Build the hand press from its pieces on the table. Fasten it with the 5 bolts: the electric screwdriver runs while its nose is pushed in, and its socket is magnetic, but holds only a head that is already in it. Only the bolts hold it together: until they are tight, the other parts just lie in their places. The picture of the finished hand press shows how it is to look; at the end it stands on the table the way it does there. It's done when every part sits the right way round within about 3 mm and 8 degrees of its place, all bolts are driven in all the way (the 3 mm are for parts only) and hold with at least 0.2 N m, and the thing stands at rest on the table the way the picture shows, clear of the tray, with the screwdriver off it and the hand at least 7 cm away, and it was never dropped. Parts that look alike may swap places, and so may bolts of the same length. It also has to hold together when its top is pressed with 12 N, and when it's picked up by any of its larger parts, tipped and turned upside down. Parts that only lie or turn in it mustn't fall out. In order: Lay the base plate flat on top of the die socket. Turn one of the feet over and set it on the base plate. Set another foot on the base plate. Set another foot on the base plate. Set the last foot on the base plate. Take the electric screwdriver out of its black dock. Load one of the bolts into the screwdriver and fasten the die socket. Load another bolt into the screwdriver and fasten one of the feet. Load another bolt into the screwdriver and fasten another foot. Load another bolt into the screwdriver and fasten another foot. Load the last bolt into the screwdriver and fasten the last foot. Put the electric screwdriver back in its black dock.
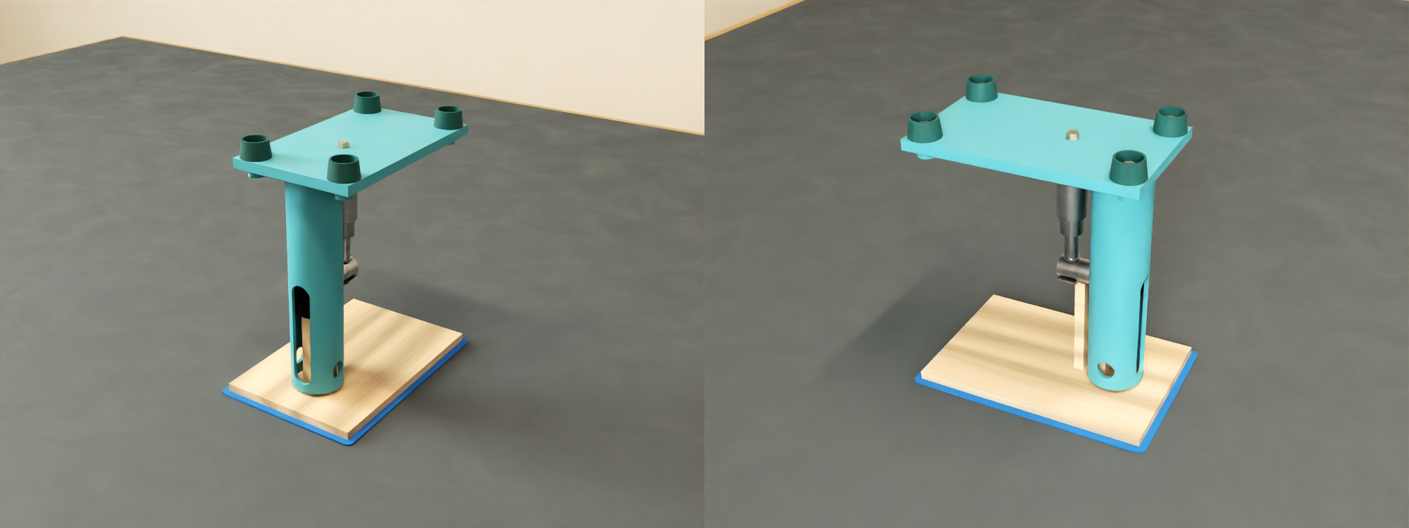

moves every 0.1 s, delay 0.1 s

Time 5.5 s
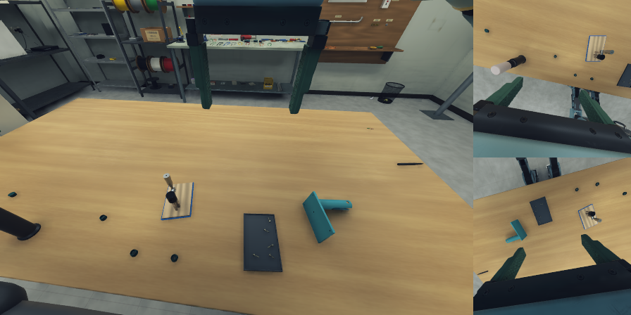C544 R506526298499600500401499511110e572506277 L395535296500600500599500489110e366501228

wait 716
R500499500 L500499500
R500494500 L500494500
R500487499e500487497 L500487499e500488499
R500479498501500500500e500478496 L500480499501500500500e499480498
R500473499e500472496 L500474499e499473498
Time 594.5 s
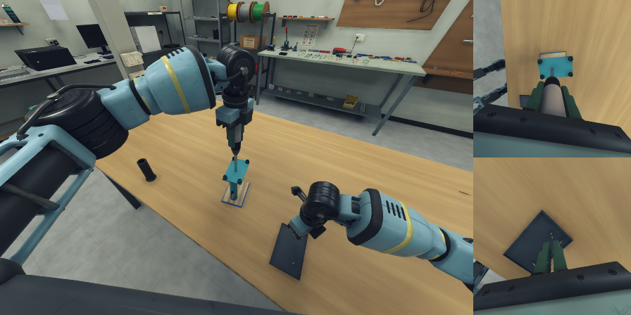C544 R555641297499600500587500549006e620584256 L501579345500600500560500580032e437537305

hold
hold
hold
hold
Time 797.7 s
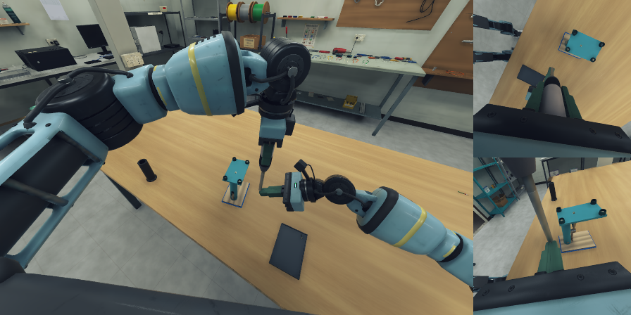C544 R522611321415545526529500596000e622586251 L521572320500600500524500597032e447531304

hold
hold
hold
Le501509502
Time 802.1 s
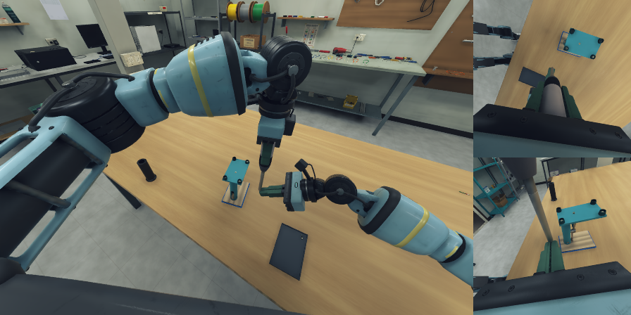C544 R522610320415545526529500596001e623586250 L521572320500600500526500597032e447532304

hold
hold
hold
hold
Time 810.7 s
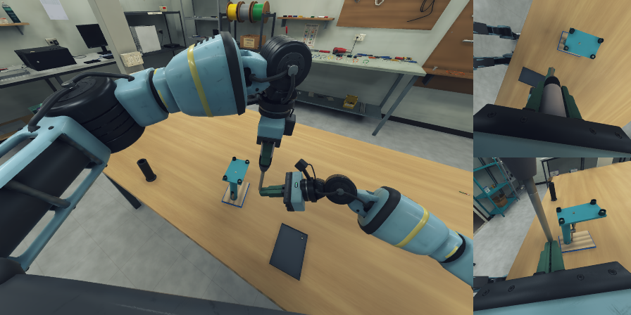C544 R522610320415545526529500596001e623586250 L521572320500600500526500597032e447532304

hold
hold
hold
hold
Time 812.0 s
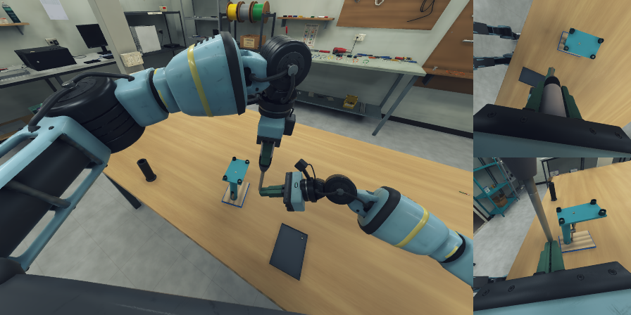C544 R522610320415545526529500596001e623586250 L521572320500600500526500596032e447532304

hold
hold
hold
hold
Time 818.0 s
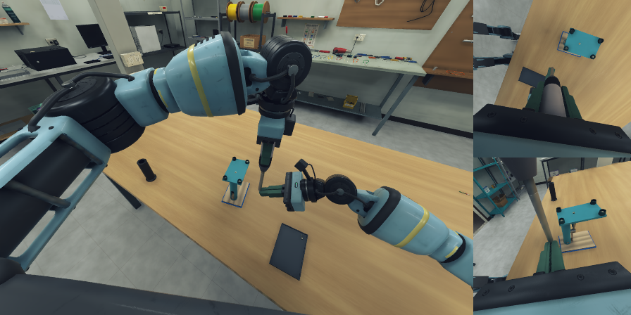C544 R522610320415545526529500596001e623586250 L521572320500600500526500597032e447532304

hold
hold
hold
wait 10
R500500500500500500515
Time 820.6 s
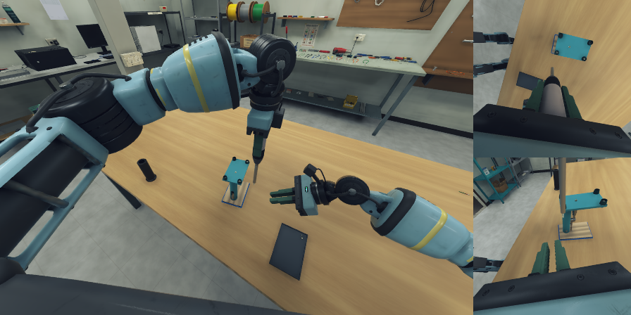C544 R532615316420557519516490598012e627581247 L515572331500600500536500593032e445533304

R516515490509485480500 L477499544500511500500
R515515490509483479500 L478499545501511500500
R516516491509483479500 L480499542501511500500
R516516491509483479500 L482498537501510500500
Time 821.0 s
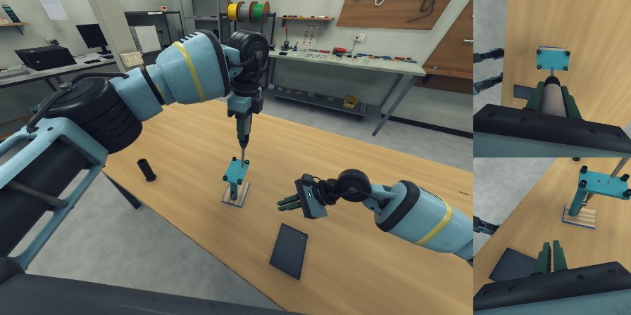C544 R539622311437577511487475596007e628577250 L506572350500600499551500586032e447533304

R517515491510484478500 L485497531501508500500
R517514491510484478500 L489497523501506500500
R517514491509483479500 L493498515500504500500
R517514492509483479500 L497499508500502500500
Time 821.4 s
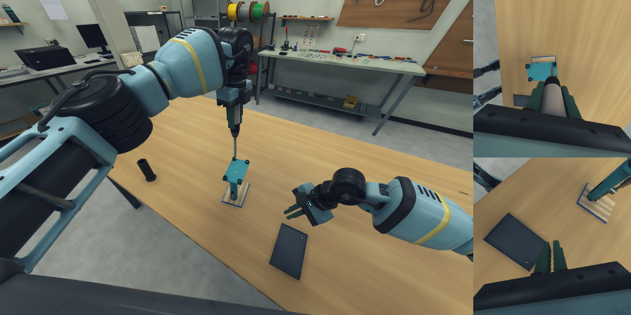C544 R546629307462592511455471585007e627574253 L500572361500600499559500581032e452532303

R518514492509484479500 L499499503
R518513492509484479500
R518513493510484478500
R517513494510484479500
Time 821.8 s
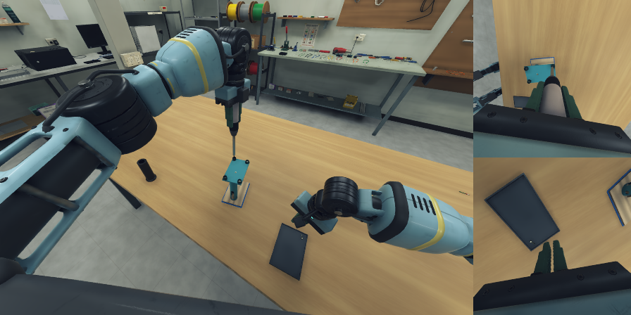C544 R554635304489598519428480566007e626573255 L500572362500600500559500580032e453532303

R516512494509484480500e496498506
R514510495508486482500
R511508496506489485500
R508506496505492489500
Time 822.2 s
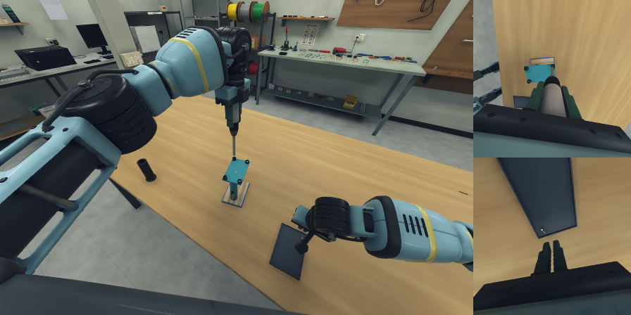C544 R560639302510595530412494548007e625573257 L500572362500600500559500580032e453532303

R506504498503494492500
R503503498502496495500
hold
hold
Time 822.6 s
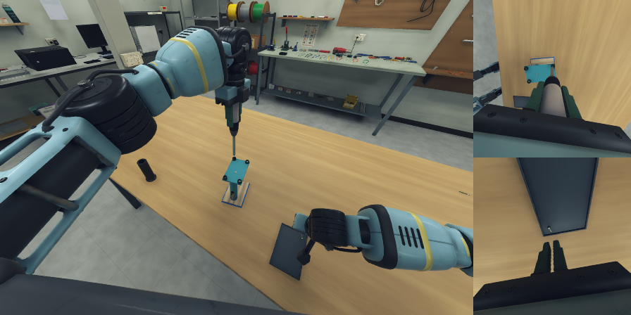C544 R562641301516593534409500542007e624574257 L500572362500600500559500580032e453532303

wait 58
L500500500
L500501500
L500503501
L500504501
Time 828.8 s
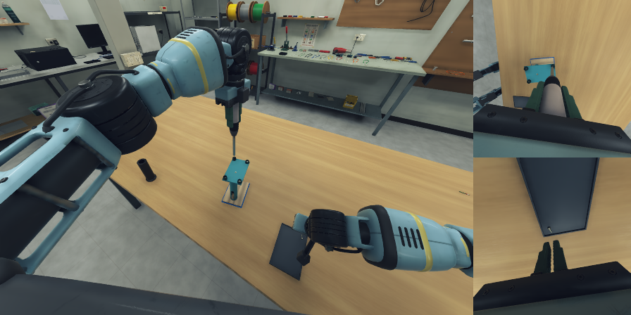C544 R562641301516593534409500542007e624574257 L500572362500600500559500580032e453532303

L500504501
L500503501
L500502501
L500502500
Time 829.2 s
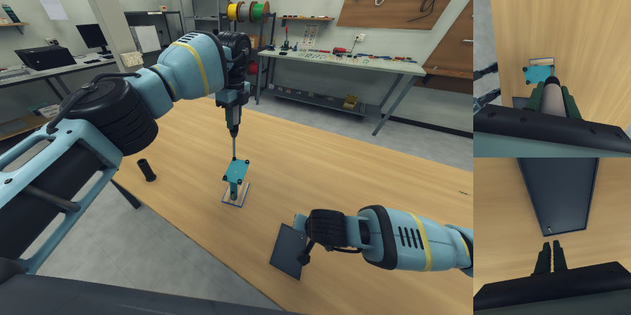C544 R562641301516593534409500542007e624574257 L500574363500600499559500580032e454533303

L500502500
L500502500
L500502500
L500502499
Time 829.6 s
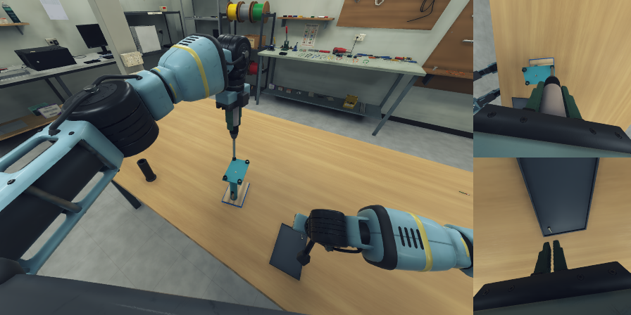C544 R562641301516593534409500542007e624574257 L500576363500600499559500580032e453534303

L500502499
hold
L500502500
L500502500
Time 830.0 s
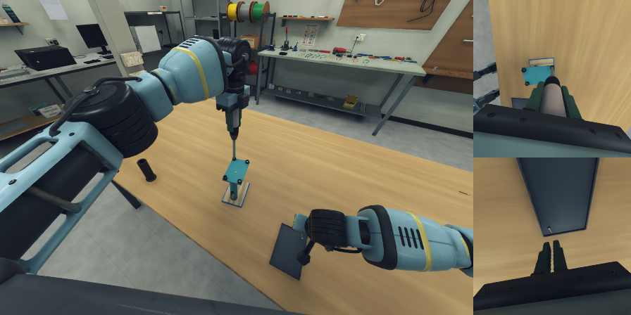C544 R562641301516593534409500542007e624574257 L500577362500600499559500580032e453534303

L500503500
hold
hold
hold
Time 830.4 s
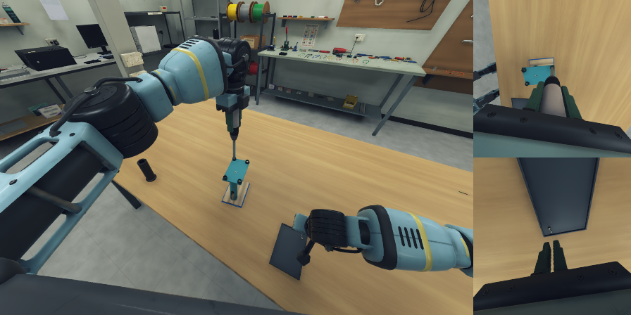C544 R562641301516593534409500542007e624574257 L500577363500600500559500580032e453534303

hold
hold
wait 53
L500504500
L500506500
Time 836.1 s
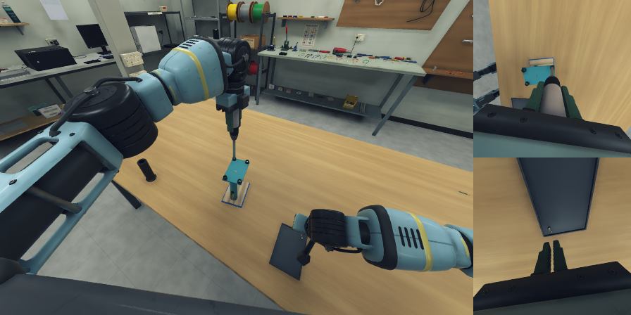C544 R562641301516593534409500542007e624574257 L500577362500600500559500580032e453535303

L500507500
L500507500
L500507501
R500500501 L500507501
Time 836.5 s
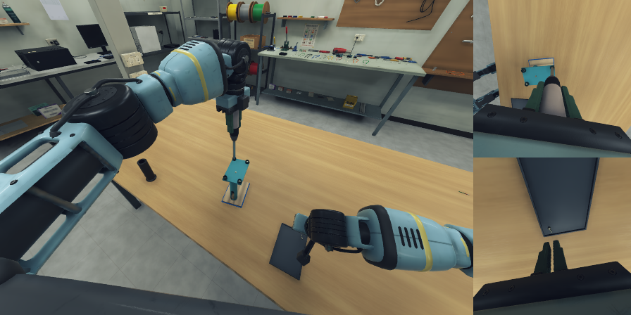C544 R562641301516593534409500542007e624574257 L500578363500600500559500580032e452535304

L500508500500501500500
hold
L500509501
hold
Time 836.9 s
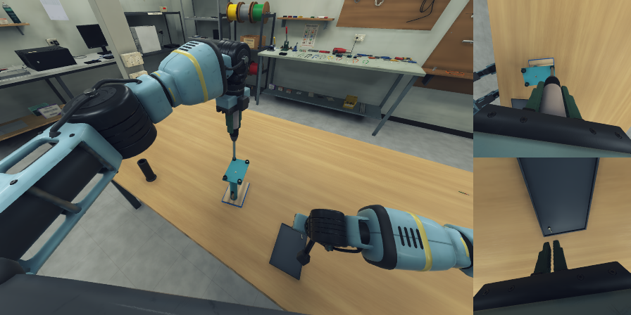C544 R562641301516593534409500542007e624574257 L500578363501600500560499580032e452535304

hold
hold
hold
hold
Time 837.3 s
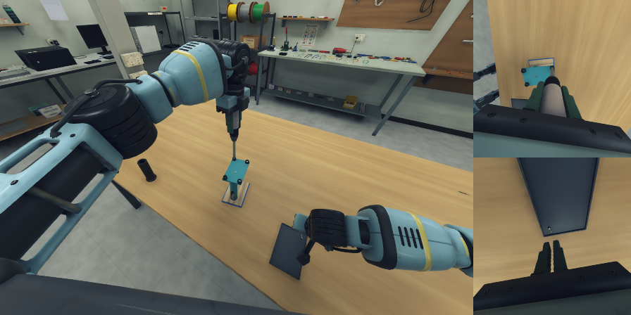C544 R562641301516593534409500542007e624574257 L500578363500600500560500580032e452535304

hold
L500509501
L500509501500501500500
hold
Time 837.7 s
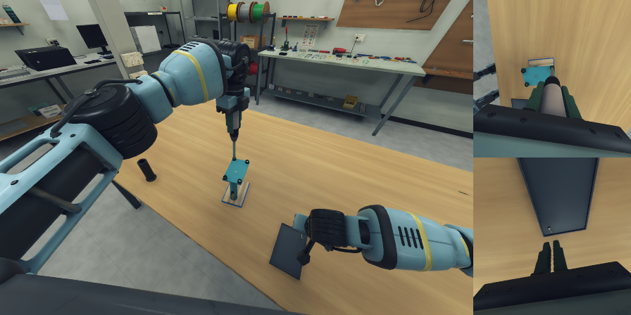C544 R562641301516593534409500542007e624574257 L500578363500600500560500580032e452535304

hold
hold
hold
hold
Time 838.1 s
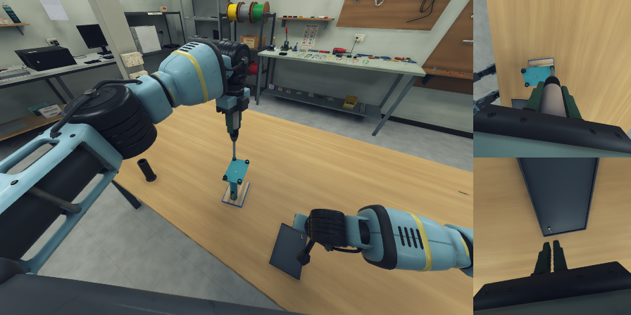C544 R562641301516593534409500542007e624574257 L500578363500600500561500580032e452535304

L500509501
hold
hold
L500509501500501500500
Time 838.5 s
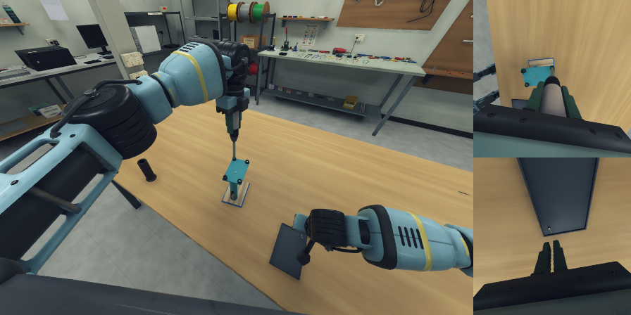C544 R562641301516593534409500542007e624574257 L500578363501600500561500580032e452536304

hold
hold
hold
L501509501
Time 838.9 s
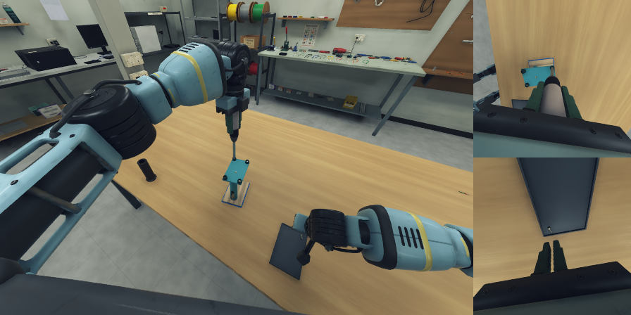C544 R562641301516593534409500542007e624574257 L500579363501600500561499579032e451536304

hold
hold
L500509501499501500500
hold
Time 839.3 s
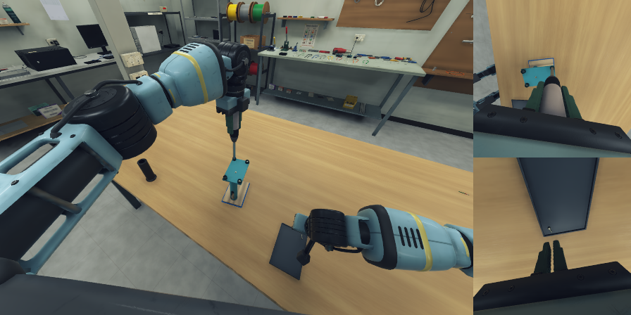C544 R562641301516593534409500542007e624574257 L500579363500600500561500579032e452536304

hold
hold
hold
L500509501
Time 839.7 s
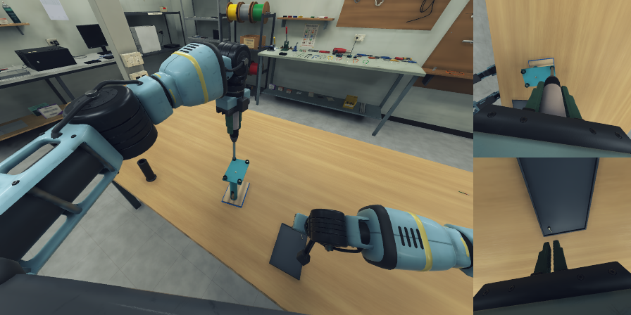C544 R562641301516593534409500542007e624574257 L500579363500600500562500579032e452536304

hold
hold
hold
L500509500500501500500
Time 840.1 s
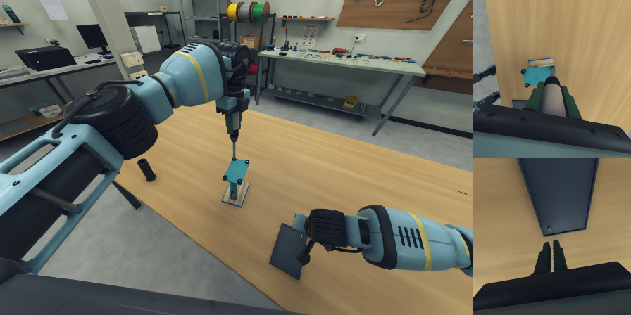C544 R562641301516593534409500542007e624574257 L500579363500600500561500579032e452536304

hold
hold
hold
hold
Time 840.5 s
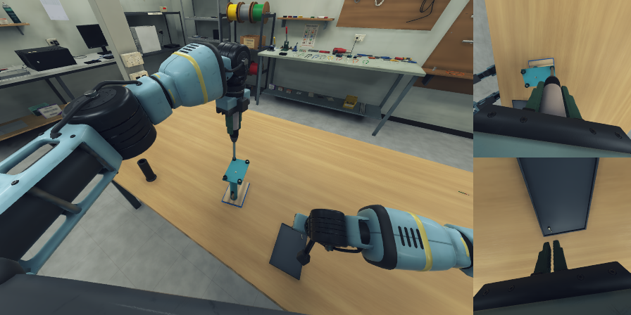C544 R562641301516593534409500542007e624574257 L500579363501600500562499578032e451536304

hold
L500509501499501500500
hold
hold
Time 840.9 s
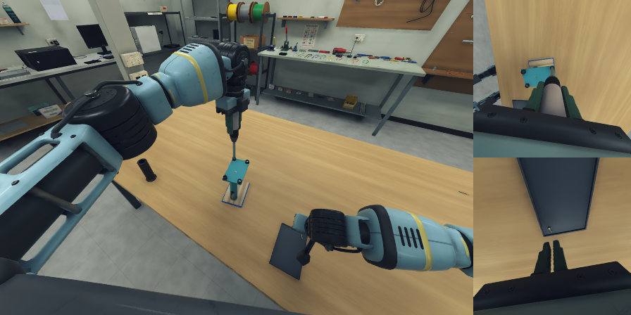C544 R562641301516593534409500542007e624574257 L500579363501600500563500578032e452536304

hold
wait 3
L501509501500501500500
hold
hold
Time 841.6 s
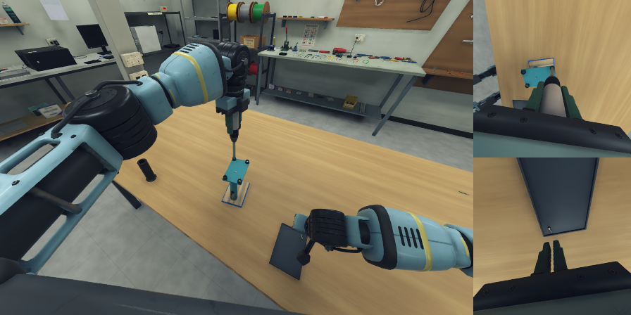C544 R562641301516593534409500542007e624574257 L500579363501600500563500578032e452536304

hold
hold
hold
hold
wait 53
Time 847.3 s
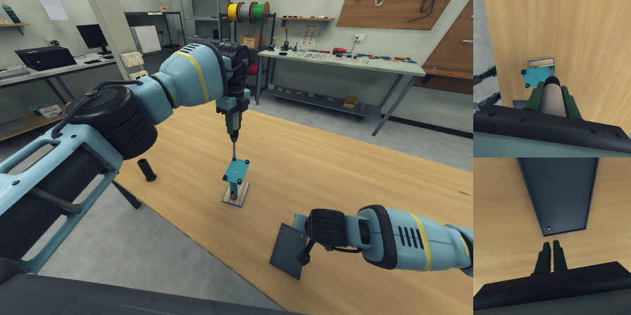C544 R562641301516593534409500542007e624574257 L500579363500600500563500577032e452536304

hold
hold
hold
hold
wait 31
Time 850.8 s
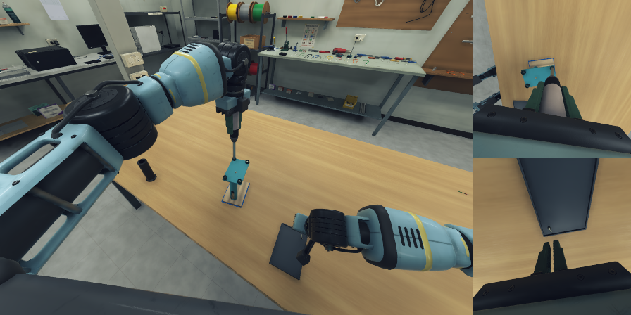C544 R562641301516593534409500542007e624574257 L500579363500600500563500577032e452536304

hold
hold
hold
hold
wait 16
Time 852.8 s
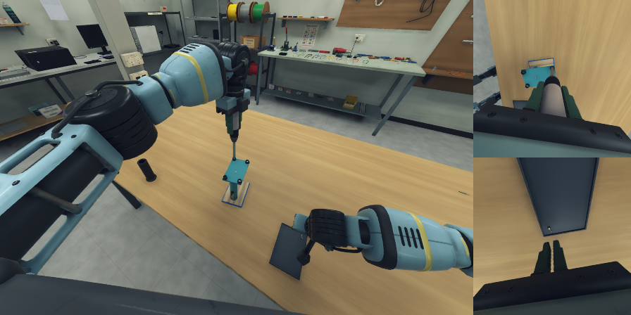C544 R562641301516593534409500542007e624574257 L500579363500600500563500577032e452536304

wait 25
R500501501
R500504500
R499507500499499500500
R499511500499498501500
R499514500499498501500
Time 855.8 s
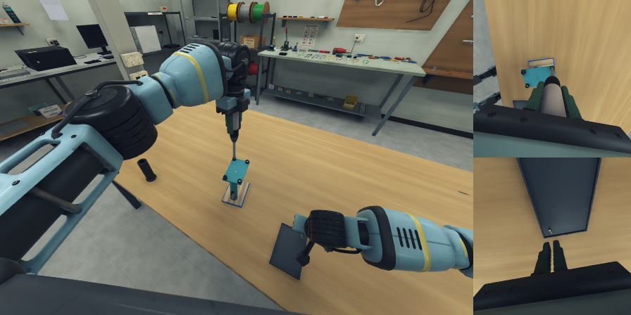C544 R561643301515593534409500541007e624575257 L500579363500600500563500577032e452536304

R499514500
R499511501500499500500
R500507501
R500504501
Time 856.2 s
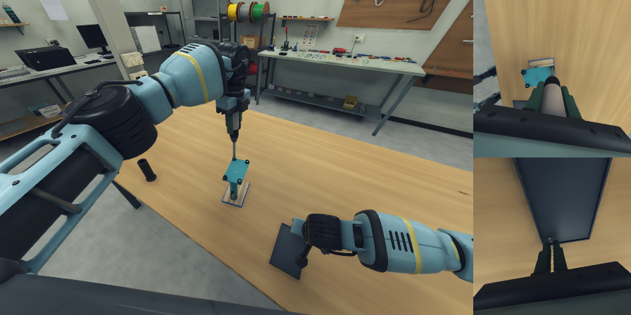C544 R561648301514593534408500539007e624577257 L500579363500600500563500577032e452536304

hold
R500502501
hold
R500502500500500500493
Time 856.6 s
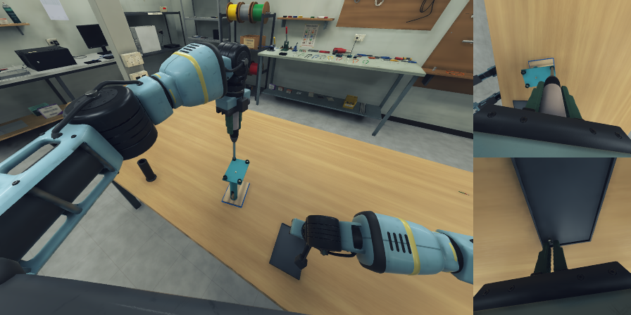C544 R561649301514593534408500539007e623577257 L500579363500600500563500577032e452536304

hold
hold
hold
L500509501
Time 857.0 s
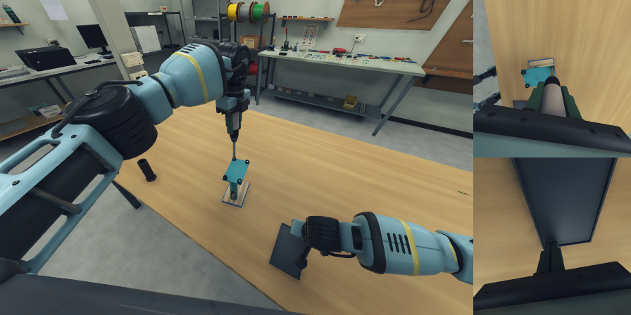C544 R561649301514593534408500539001e623577257 L500579363500600500563500577032e452536304

hold
hold
hold
hold
Re500513491
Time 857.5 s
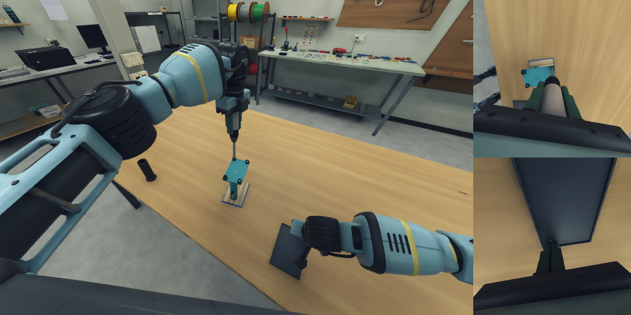C544 R561649301514593534408499539002e623577257 L500579363501600500563499577032e452536304

hold
hold
hold
hold
hold
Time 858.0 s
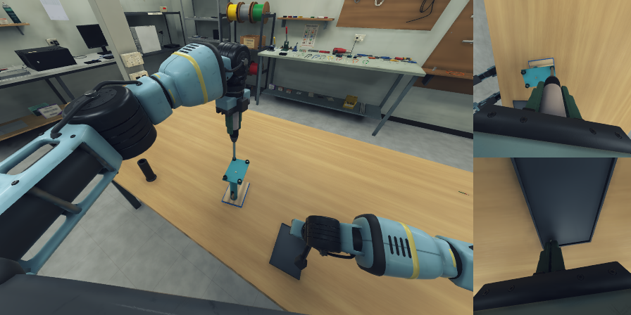C544 R561649301514593534408500539002e623580255 L500579363501600500563499577032e452536304

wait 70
R501501501
R501498502 L501505501
R500495502 L501500500
R498490502499502502500 L502496498500502500500
R496486502497505505500 L504493495500503500500
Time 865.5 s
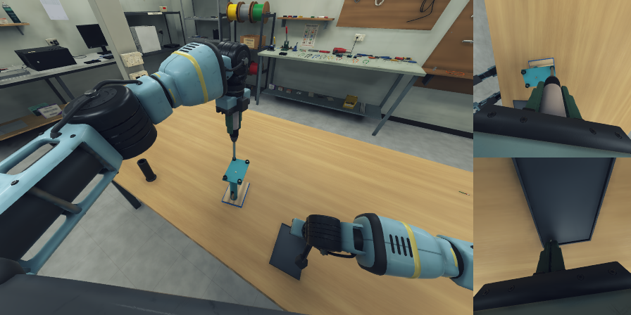C544 R561647301514593534408499539002e624579254 L500578362500600500563500577032e451535304

R492484503495508509500 L507490488499505500500
R488483504494511513500 L511485479499508499500
R485485504493514517500 L515487468498512498500
R482486506491516519500 L516490463499515500500
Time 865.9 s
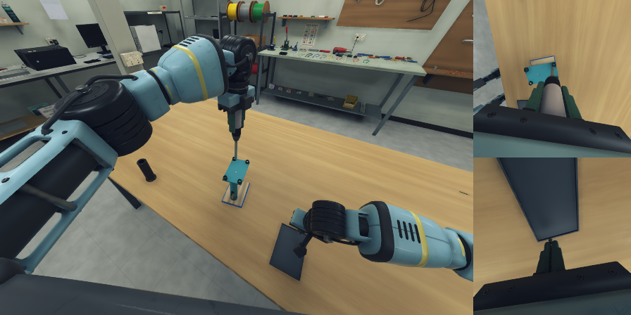C544 R557640303503597525415489552002e624577255 L503574356500600501571499571032e447533304

R480487507490517520500 L519494459499518500500
R480487507490517520500 L522495456499519500500
R480486507491518520500 L522496456500519500500
R480485508491518520500 L521495457500518500500
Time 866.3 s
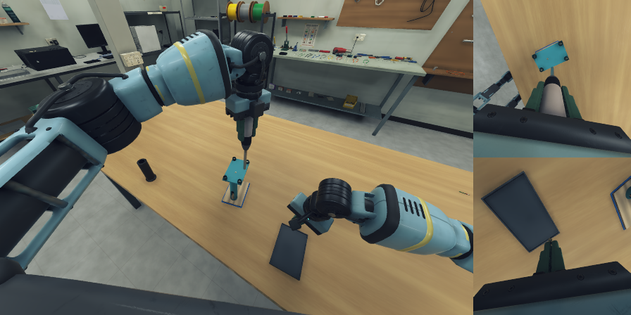C544 R549633306479597514438476574002e624578255 L512571338500600500587500549032e445533304

R480485509490517521500 L517496463499515500500
R481485509490517521500 L514497470499512500500e504492498
R481484509491518520500 L510497479500509500500
R481484509491518520500 L507497487500506500500e503490498
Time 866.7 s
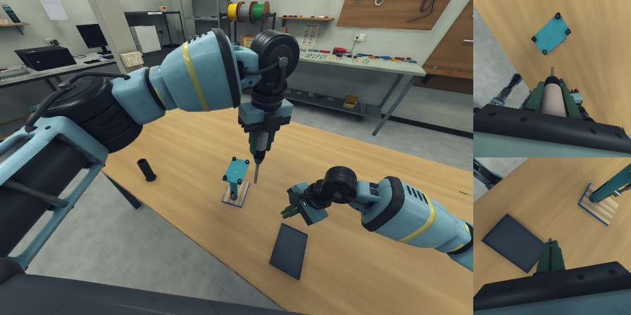C544 R540627310453588509468473591002e624580253 L519570323500600500595500530032e446531304

R481485510491517520500 L503499494
R482484511491517520500
R482483511491517521500
R482483511491517520500 L500500500
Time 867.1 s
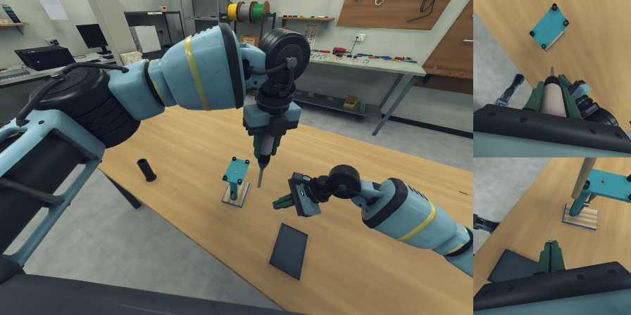C544 R532619315431572513501482598002e623585251 L520569321500600500596500527032e447529303

R483485511492515518500
R484487510493513515500
R486490507495509511500
R489492504497506507500
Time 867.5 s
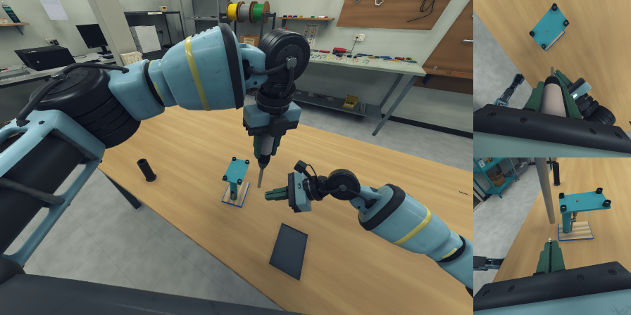C544 R525613319419555522524497597002e621589250 L520570321500600500596500527032e447529303

R492496502
R495499501500501501500
hold
hold
